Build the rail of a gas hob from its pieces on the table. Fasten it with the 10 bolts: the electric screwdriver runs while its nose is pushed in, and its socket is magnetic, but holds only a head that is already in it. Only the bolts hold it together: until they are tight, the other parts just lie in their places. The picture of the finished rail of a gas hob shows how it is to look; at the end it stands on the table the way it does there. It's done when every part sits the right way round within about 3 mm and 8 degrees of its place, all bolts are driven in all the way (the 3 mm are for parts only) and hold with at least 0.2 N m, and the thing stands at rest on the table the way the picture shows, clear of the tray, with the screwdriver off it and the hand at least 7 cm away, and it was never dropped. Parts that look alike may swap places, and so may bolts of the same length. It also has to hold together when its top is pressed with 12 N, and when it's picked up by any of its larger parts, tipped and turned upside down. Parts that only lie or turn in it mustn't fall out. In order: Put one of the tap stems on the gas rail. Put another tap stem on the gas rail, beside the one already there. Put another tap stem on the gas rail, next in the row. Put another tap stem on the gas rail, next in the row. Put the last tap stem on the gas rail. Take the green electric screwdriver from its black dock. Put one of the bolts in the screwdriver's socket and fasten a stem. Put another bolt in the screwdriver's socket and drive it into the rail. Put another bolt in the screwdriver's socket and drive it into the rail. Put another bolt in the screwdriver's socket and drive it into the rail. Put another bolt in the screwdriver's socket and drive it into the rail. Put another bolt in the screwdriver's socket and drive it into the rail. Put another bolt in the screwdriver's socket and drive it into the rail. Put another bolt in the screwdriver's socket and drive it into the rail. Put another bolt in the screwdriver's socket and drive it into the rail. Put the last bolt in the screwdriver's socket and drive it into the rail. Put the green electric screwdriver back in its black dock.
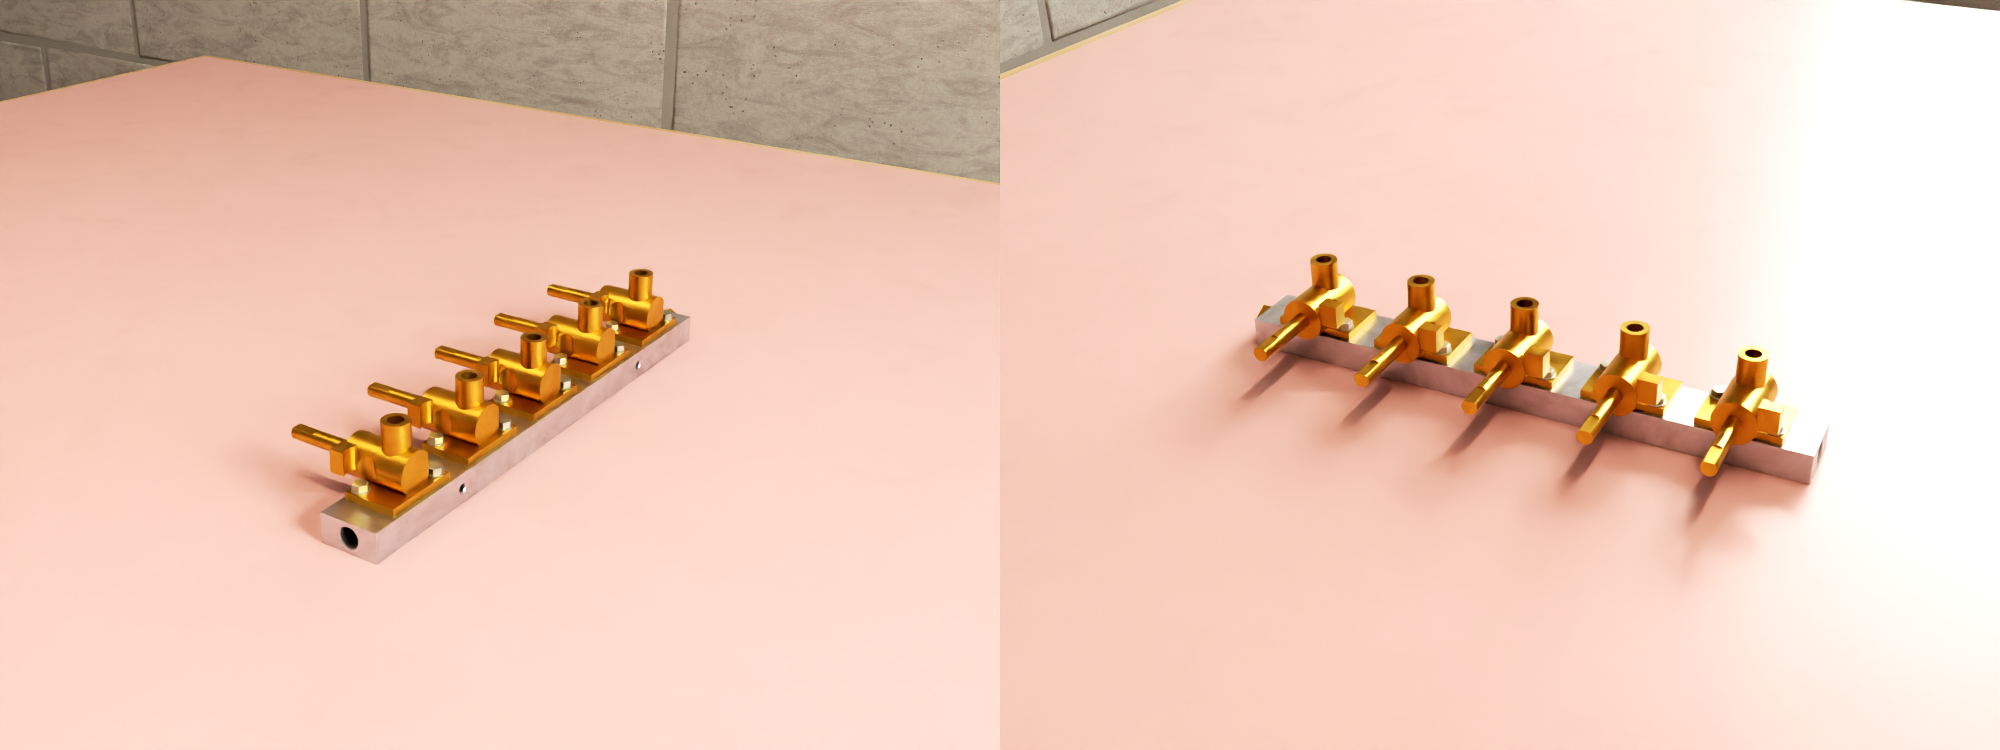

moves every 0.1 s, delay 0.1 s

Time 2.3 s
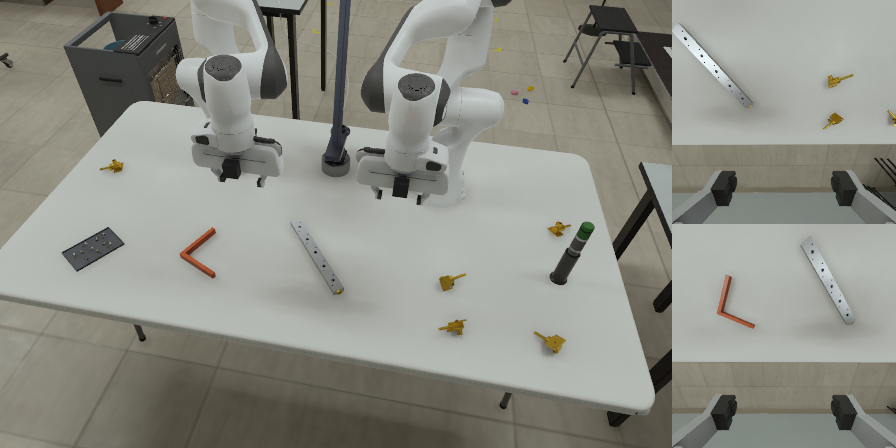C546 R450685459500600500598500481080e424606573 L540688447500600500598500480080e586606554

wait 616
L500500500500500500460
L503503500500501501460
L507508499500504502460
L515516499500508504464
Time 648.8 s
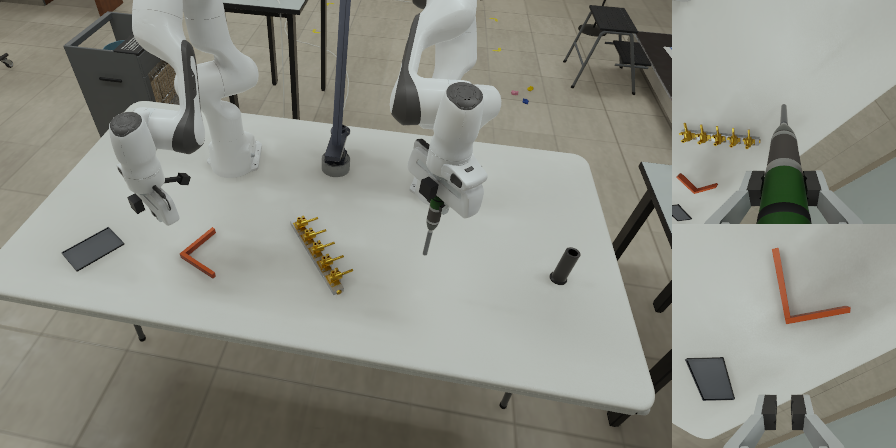C546 R389725470500600500569500428012e407607565 L568692446499600500559501420032e577609562

L553493490500483499500
L553493493500483500500e498499493
L553493495500484500500
L554492497499484499500
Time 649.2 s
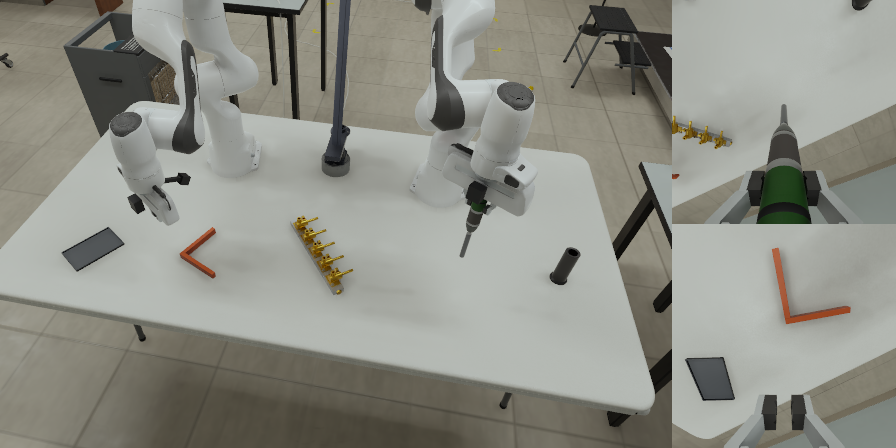C546 R390725470500600500569500428012e407607565 L588689443499600500576501435032e577608559

L554493499500484499500
L553492502500484500500
L554493504500484500500
L554493505500484499500e502498490
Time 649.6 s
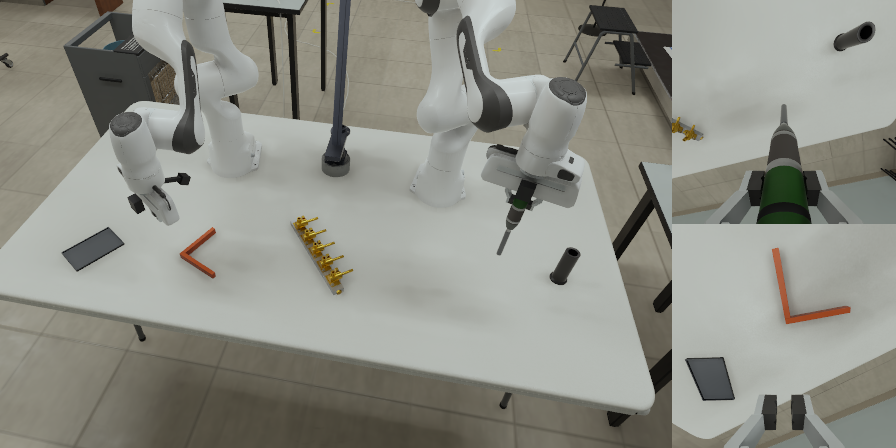C546 R390725470500600500569500428012e407607565 L614686443499600500590501457032e579607555

L554494507500484499500
L554493509500484499500
L554493511500485500500
L553494513500486500500
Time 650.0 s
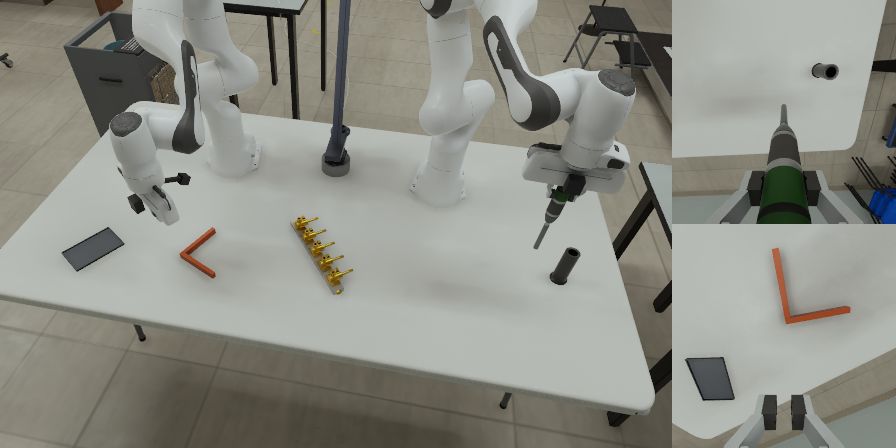C546 R390725470500600500569500428012e407607565 L634684446499600500597501477032e580607552

L553496514500485500500
L551501514500485499500
L545511514500487499500
L534525511500491500500
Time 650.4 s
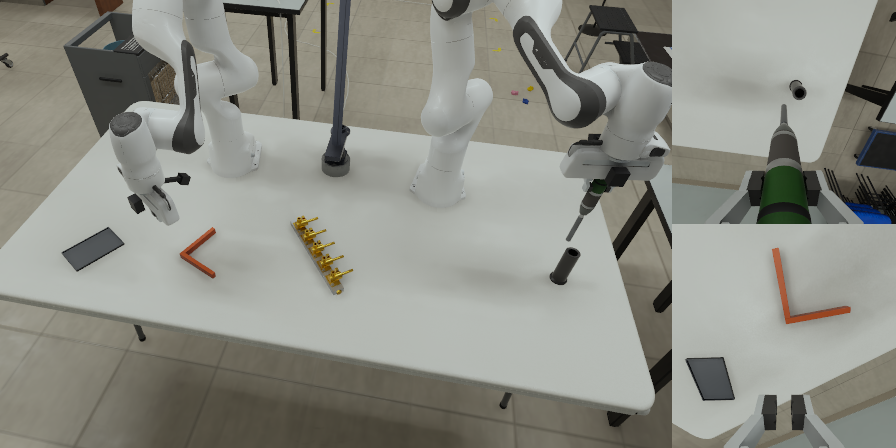C546 R389725470500600500569500428012e407607565 L659684453499600499600501501032e587606546

L523536507500494500500
L510539503
L502537501
L499535500
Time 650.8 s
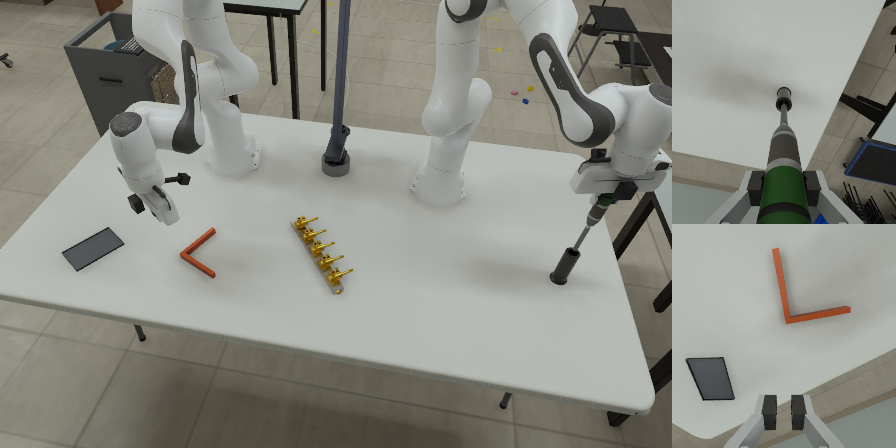C546 R390725470500600500569500428012e407607565 L665698455499600499600501506032e592605542

L499534500
L498534499
L499533499
L499533500
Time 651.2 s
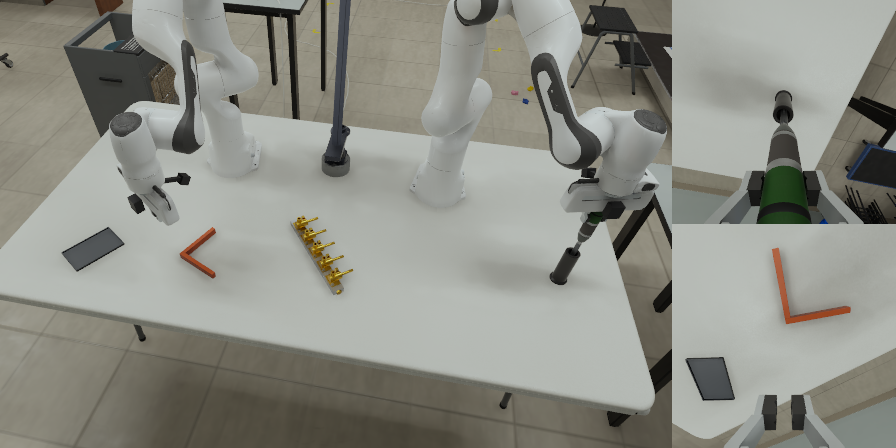C546 R390725470500600500569500428012e407607565 L665713455499600499600501506032e597606537

L500529501
L499520501
L500510500
L500506499
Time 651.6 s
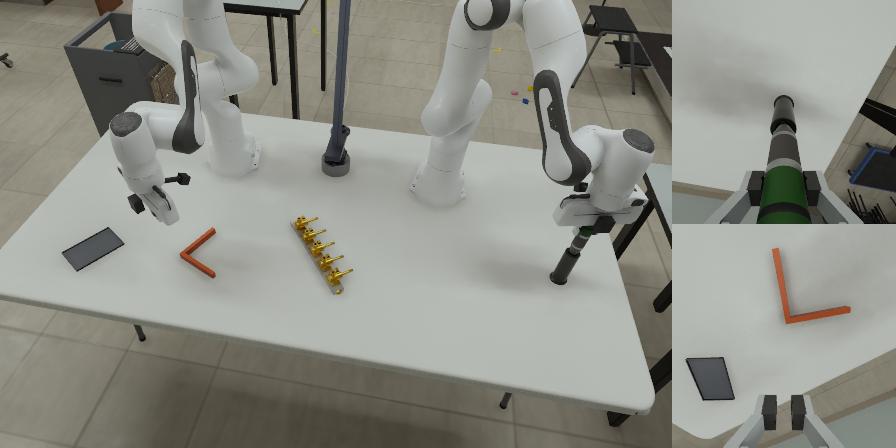C546 R390725470500600500569500428012e407607565 L665724455499600499600501506032e603607531

L500506500500499500500
L499503500
L500501500
hold
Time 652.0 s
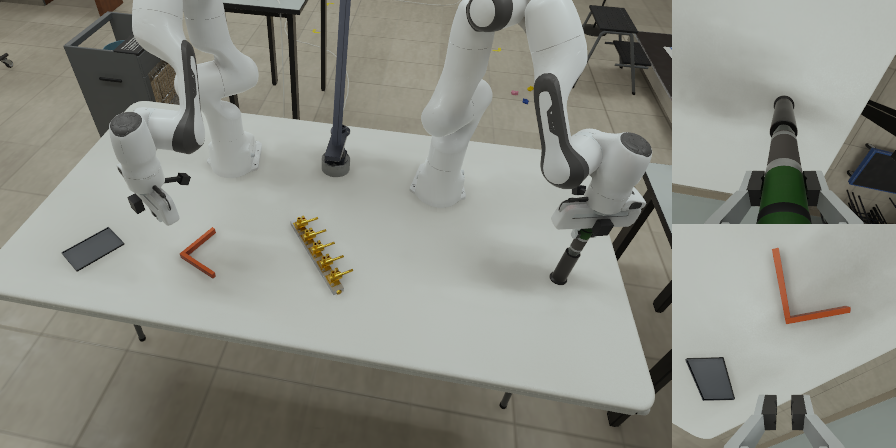C546 R390725470500600500569500428012e407607565 L665726455499600499600501507032e603607530

hold
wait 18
L500499500500500499517
L500500500
hold
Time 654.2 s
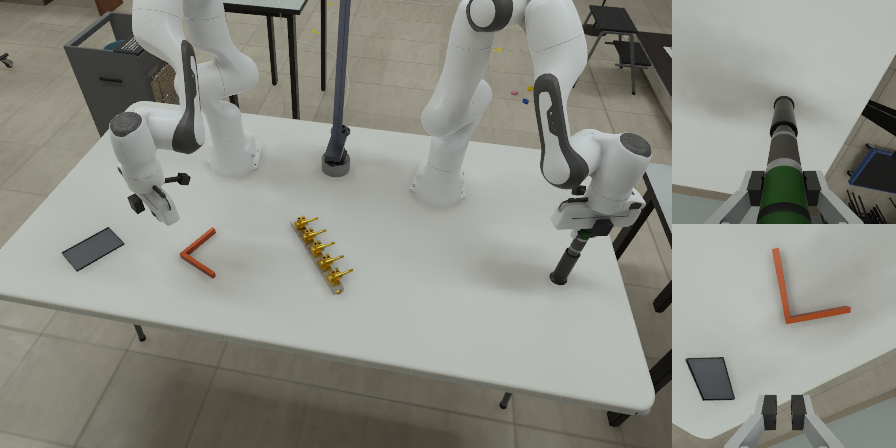C546 R390725470500600500569500428012e407607565 L665726455500600499600500507032e603607530

L500501500
L500501500
hold
hold
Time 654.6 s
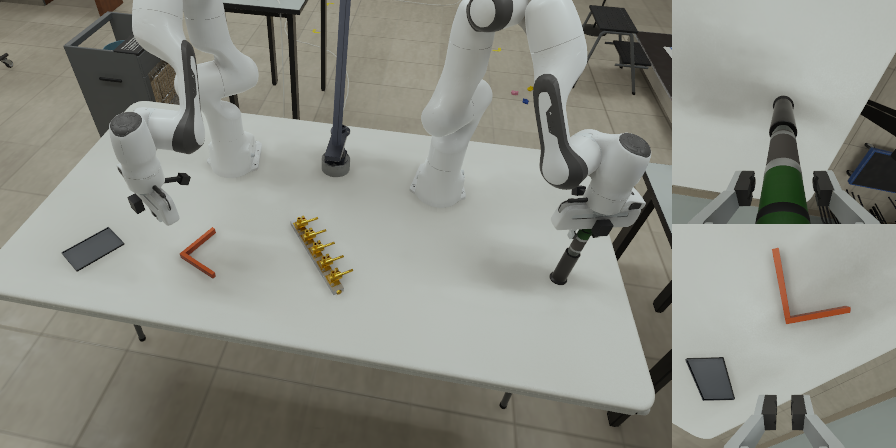C546 R390725470500600500569500428012e407607565 L665726455500600499600500507049e604607530

L500498500
L500493500
L500484500
L500474500
L500468500
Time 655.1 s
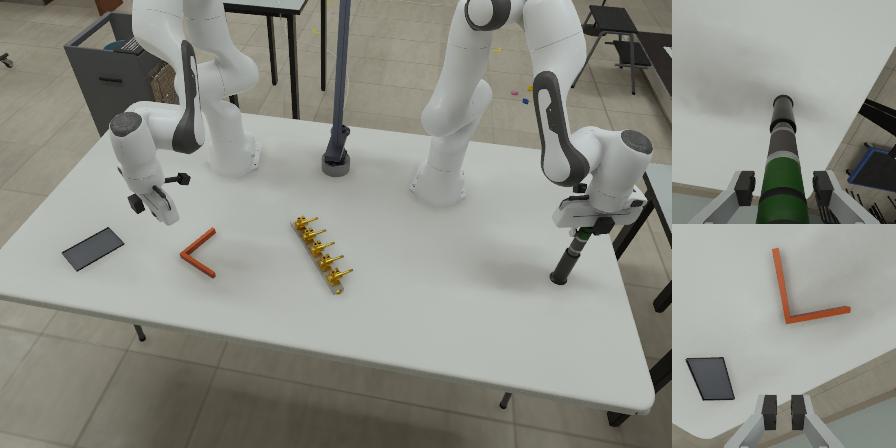C546 R390725470500600500569500428012e407607565 L665722455500600499600500507049e600606533

L500467500
L500473500
L500482500e490499505
L500491500
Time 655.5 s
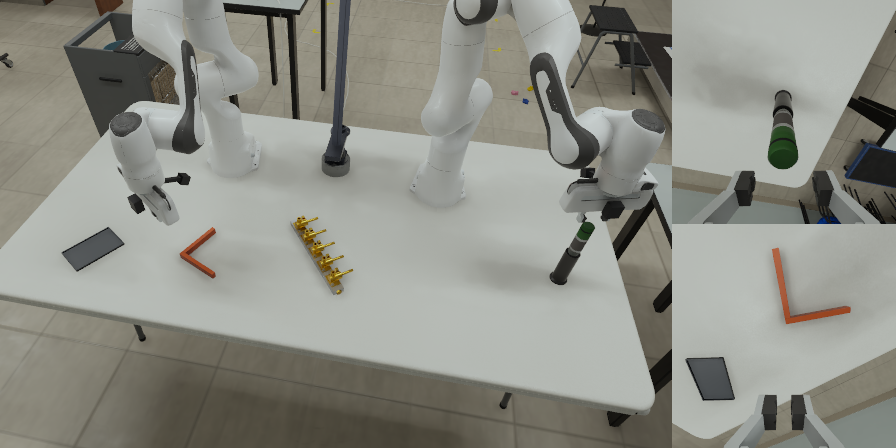C546 R390725470500600500569500428012e407607565 L665710455500600499600500507049e596606538

L500496500
hold
hold
hold
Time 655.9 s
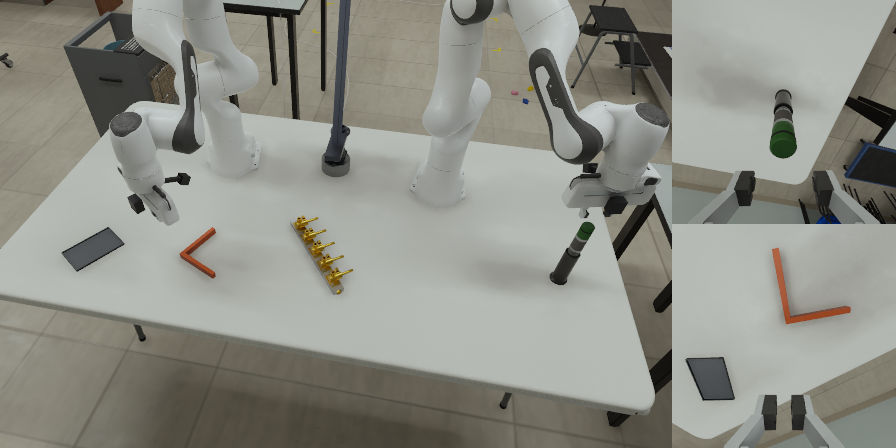C546 R390725470500600500569500428012e407607565 L665707455500600499600500507049e595606538

hold
hold
hold
hold
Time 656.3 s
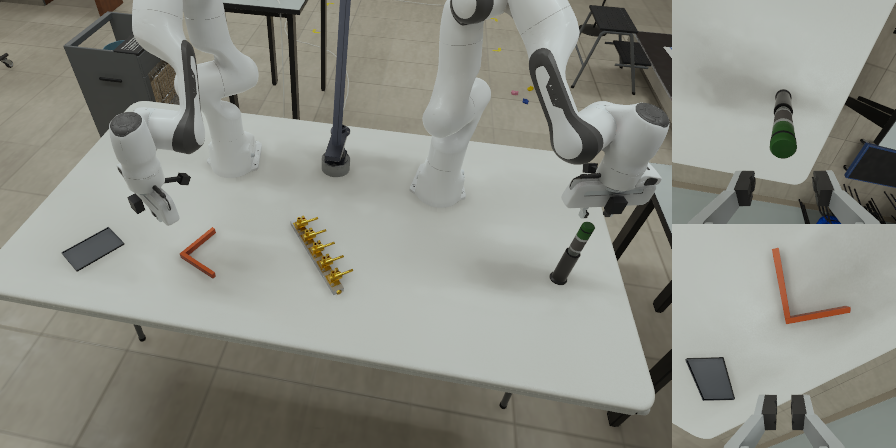C546 R390725470500600500569500428012e407607565 L665707455500600499600500507049e595606538

hold
hold
hold
hold
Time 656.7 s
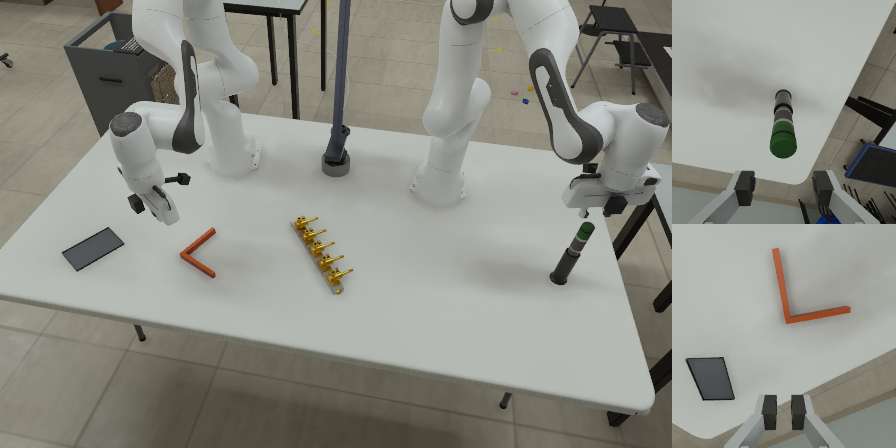C546 R390725470500600500569500428012e407607565 L665708455500600499600500507049e595606538

done
